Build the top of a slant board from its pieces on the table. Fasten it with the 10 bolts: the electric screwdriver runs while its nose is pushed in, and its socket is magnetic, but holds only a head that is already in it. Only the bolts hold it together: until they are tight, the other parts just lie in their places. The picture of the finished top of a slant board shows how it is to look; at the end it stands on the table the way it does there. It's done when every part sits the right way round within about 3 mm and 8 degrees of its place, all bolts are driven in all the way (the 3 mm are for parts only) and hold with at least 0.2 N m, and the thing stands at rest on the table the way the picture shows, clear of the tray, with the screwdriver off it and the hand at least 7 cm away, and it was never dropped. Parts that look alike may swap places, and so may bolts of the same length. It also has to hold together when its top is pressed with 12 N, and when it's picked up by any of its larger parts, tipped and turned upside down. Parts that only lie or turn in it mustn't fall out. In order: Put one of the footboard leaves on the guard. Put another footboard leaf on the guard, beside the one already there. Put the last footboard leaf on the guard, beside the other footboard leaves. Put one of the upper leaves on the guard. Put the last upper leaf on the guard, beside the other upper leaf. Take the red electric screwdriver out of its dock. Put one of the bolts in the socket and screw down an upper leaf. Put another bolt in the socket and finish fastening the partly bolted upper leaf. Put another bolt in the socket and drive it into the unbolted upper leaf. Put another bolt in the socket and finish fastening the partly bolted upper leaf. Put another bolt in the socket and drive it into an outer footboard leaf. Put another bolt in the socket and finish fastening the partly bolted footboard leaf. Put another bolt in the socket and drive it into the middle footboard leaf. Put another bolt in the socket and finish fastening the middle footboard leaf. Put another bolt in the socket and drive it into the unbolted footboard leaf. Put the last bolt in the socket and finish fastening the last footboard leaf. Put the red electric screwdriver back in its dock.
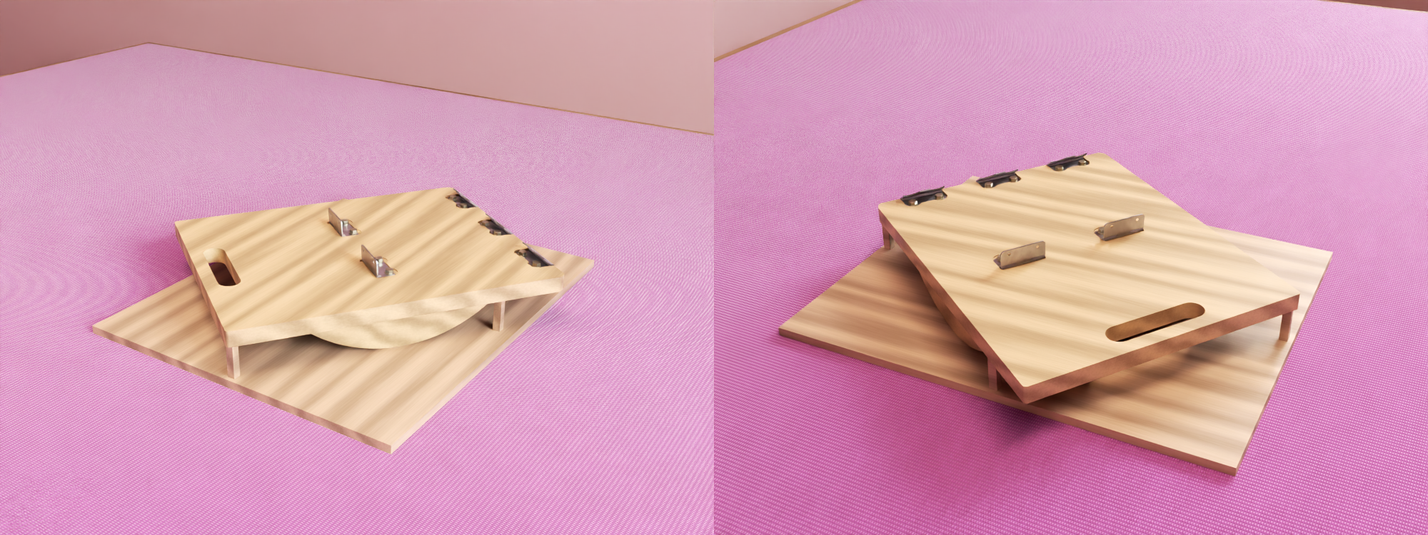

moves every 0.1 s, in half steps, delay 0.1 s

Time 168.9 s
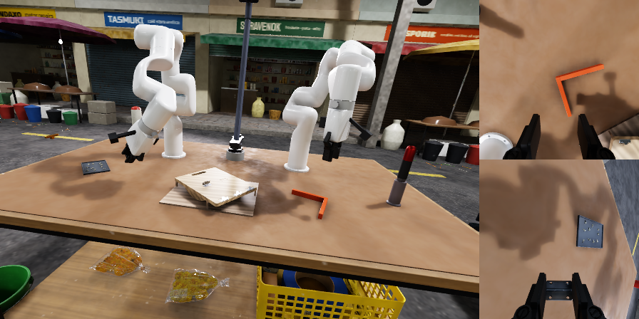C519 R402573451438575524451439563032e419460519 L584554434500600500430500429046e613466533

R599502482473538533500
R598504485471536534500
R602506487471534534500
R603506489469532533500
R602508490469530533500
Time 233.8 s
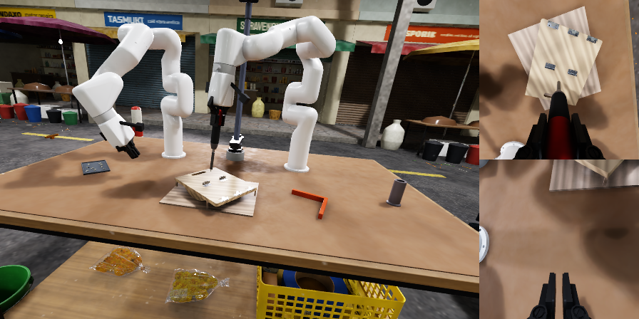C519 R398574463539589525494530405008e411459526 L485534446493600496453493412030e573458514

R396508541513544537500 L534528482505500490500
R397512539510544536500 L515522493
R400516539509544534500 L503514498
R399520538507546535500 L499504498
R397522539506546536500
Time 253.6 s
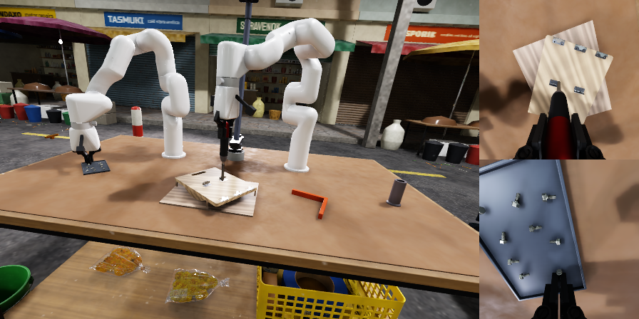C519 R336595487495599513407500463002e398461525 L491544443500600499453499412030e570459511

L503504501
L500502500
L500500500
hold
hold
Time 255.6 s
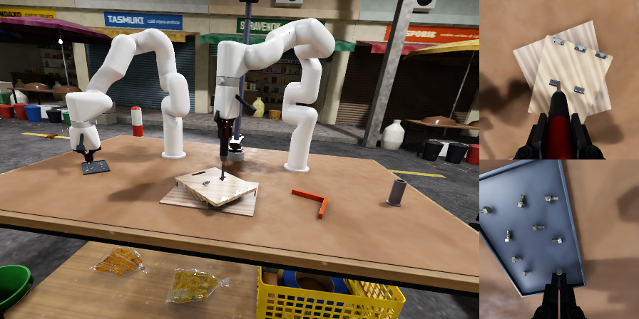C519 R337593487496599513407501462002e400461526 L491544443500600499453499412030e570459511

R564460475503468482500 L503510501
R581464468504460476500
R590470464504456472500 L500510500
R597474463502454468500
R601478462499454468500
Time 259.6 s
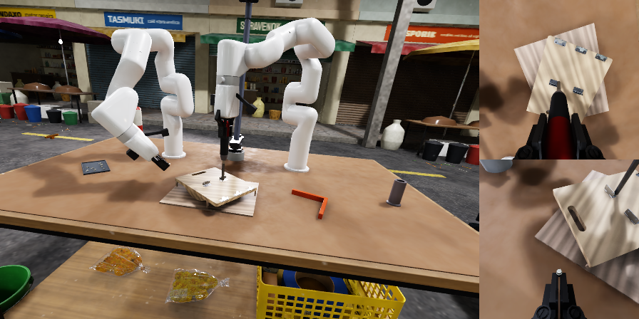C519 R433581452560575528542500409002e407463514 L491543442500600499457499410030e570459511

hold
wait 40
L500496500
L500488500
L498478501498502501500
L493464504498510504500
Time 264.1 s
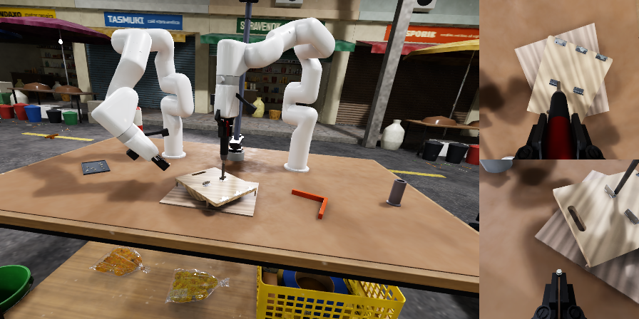C519 R433581452560575528542500409002e407463514 L491542442500600499457499410030e570459511

L485456509499520505500
L475450513495532508500
L467452520492542510500
L459452525489548513500
L455460527488550514500
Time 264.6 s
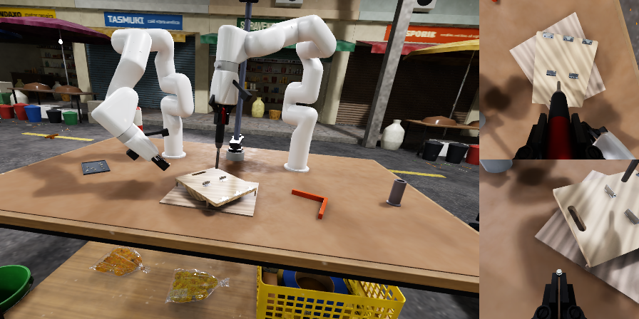C519 R433581452560575528542500409002e407463514 L486531445493600495437492423030e573458514

L450468530485552514500
L450476533484552512500
L448488534481552511500
L446496535479552512500
L448512534478552511500
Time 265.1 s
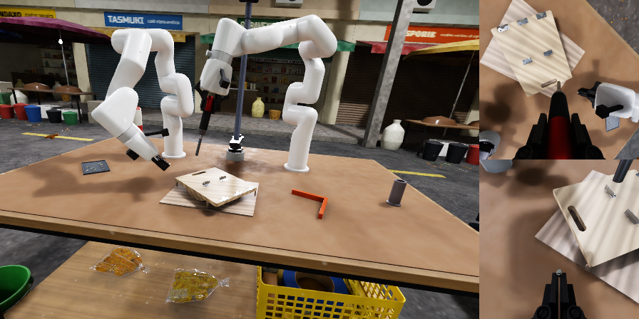C519 R433581452560575528542500409002e407463514 L472523454477597488410474464030e576458518

L450520530477550509500
L454528525479544508500
L460534519481536507500
L471534510487524506500
L480528505492516502500
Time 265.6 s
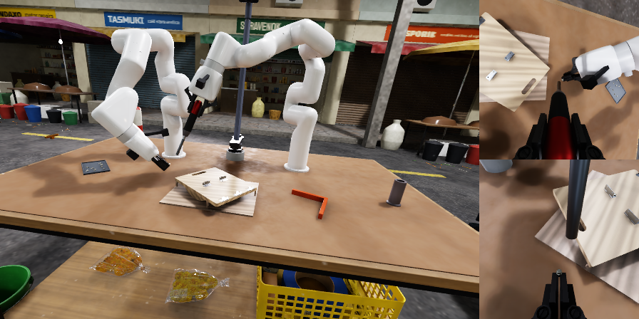C519 R433581452560575528542500409002e407463514 L459529462463591482407465510030e575458518

L488520500
L493512500
hold
L500498500
hold
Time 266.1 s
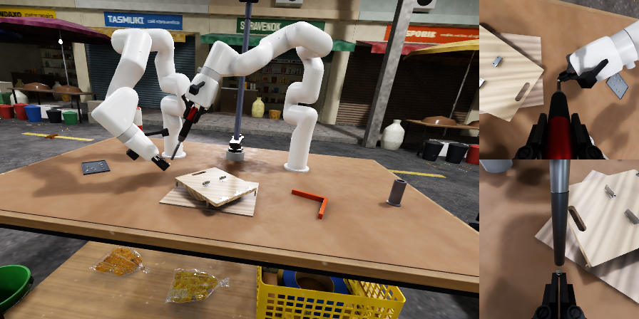C519 R433581452560575528542500409002e407463514 L456534462461590482408464518030e573458517

hold
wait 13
L497506499
L493516497
L493520497
L493512497
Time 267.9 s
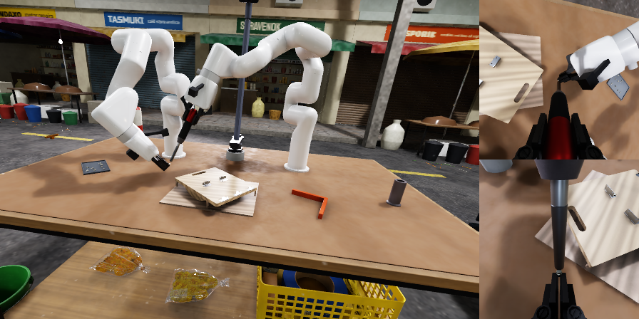C519 R433581452560575528542500409002e407463514 L455537462461590482408464518030e572458516

L496506498
L497502499
L499502498
hold
L500502500505484504500
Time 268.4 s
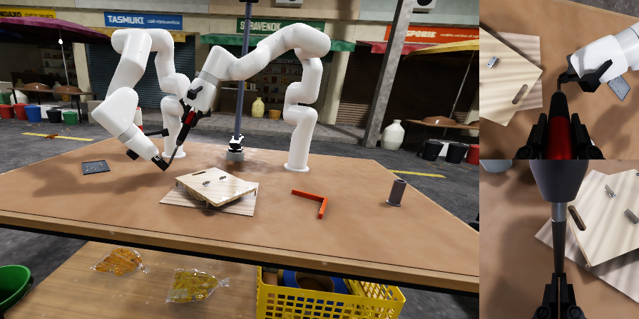C519 R433581452560576527542500409002e407463514 L454538462461590482408464518030e570459515

L500502500514464508500
L500502500518454510500
L499500498521450511500
L500500500520450509500
L500498500520450509500
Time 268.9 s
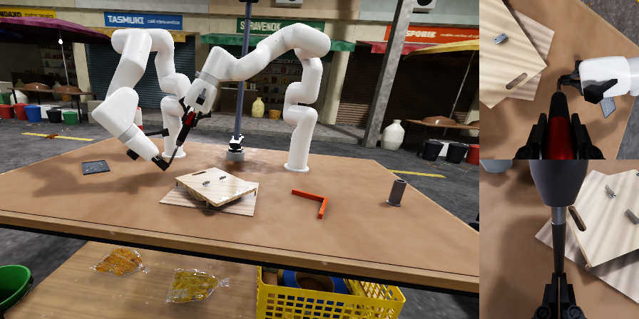C519 R433581452560575528542500409002e407463514 L454539462461590481412458479030e570459515

L502500499521450511500
L502500499521450511500
L500498500520450509500
R500498500 L501498502519450508500
L502500499520452509500
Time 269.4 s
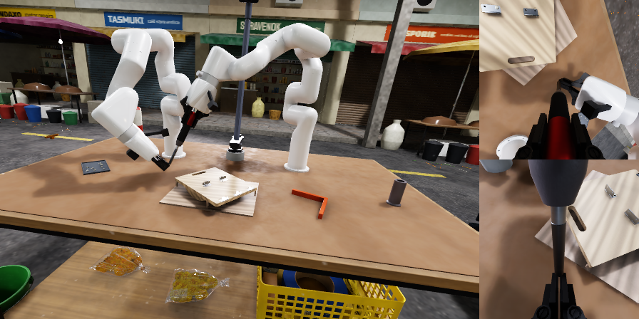C519 R433581452560575528542500409002e407463514 L454539462462591481437460433030e570459515

L502500499520452509500
L500500500513466506500
L500500500503490501500
L502502499499502498500
hold
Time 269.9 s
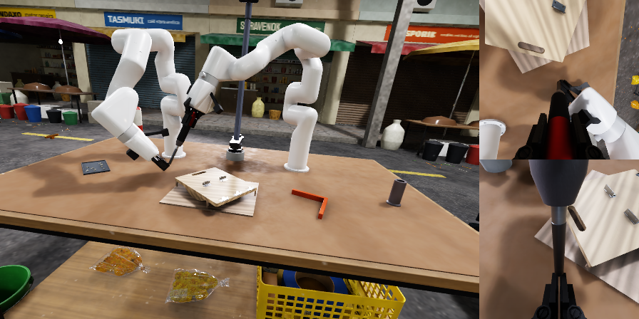C519 R433581452560575527542500409002e407463514 L455539461462591481460466415030e570459515

hold
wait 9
R500500500500500500514
R500500500500500500503
hold
Re511500496
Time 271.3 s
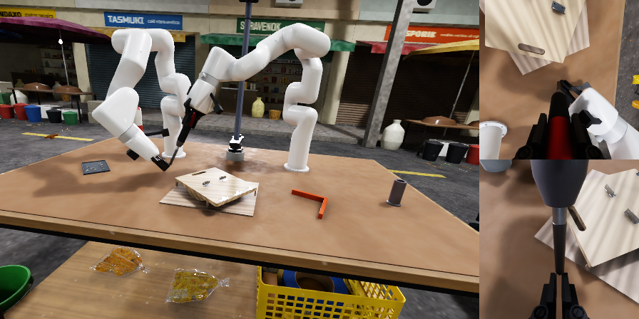C519 R433581452559576527542500409011e407463514 L455540461463591481459466415030e570459515

Re522500494
Re527500495
Re527500495
Re527500495
Re527502495
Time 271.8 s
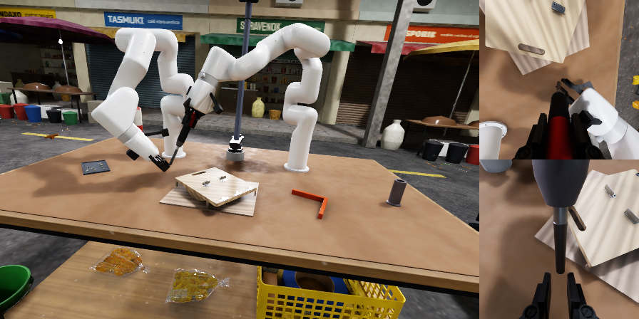C519 R433581452560575527542500409020e413463513 L455539461463591481459466415030e570459515

Re529502494
Re531504493
Re533504492
Re537506492
Re543508490
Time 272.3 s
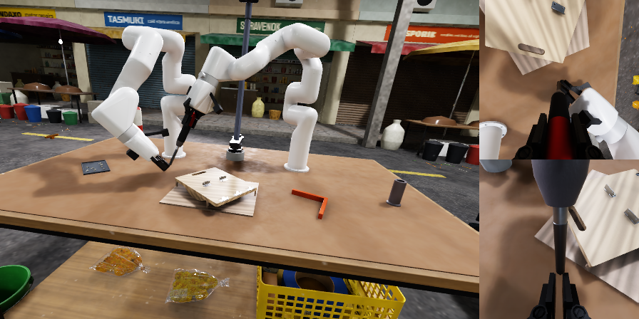C519 R433581452560576527542500409008e421463511 L455539461463591481459466415030e570459515

Re551512488
Re560518487
Re571524483
R498500501e576532482 L500496500
R495496499 L504492500
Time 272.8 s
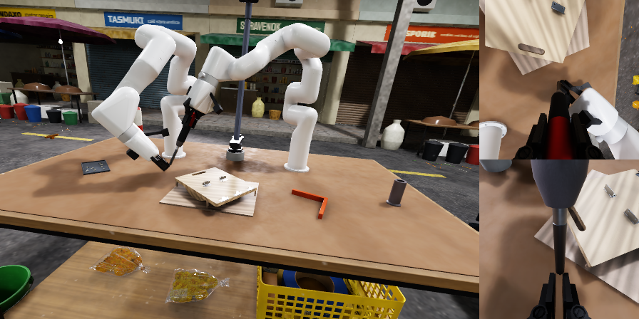C519 R433581452559576527542500409008e435467508 L455539461463591481459466415030e570459515

R487488498 L513486499500500500500
R472480503499500505500 L531480493503500493500
R458474516493498511500 L551474483506500487500
R441470531488498519500e465462570 L570474472509500480500
R431474549488498523500e487468583 L589482465513500476500
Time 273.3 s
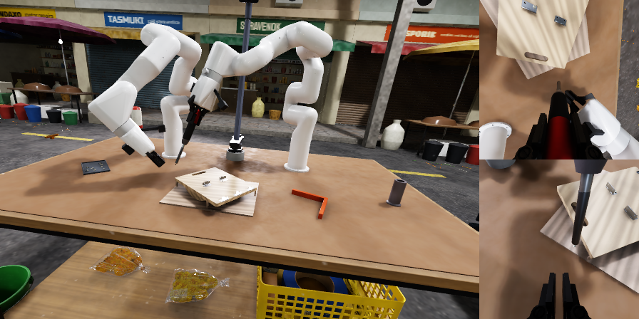C519 R427576453556579525542499409008e438466512 L461535460468593483458470415030e573458517

R427480565489496528500 L601490458516498472500
R429484576487496529500 L601496458515498470500
R433486575484496528500 L589508465512500474500
R432492581486496527500e593542561 L579518469512500477500
R432500576488496523500e548528557 L555524479509500483500
